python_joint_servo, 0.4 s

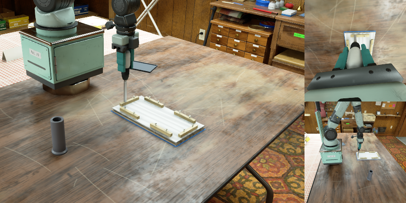R joints -14 25 -2 139 4 16 1, 306 37 168, 0 0 -100, -12 99 0, 35. Camera 1155 -823 655, -57 68 -46, 75 66 5
arm.servo_j([-0.251, 0.445, -0.039, 2.427, 0.070, 0.272, 0.024])
arm.gripper.move(0.035)

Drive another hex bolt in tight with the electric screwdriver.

arm.servo_j([-0.253, 0.432, -0.042, 2.426, 0.068, 0.287, 0.026])
arm.gripper.move(0.025)
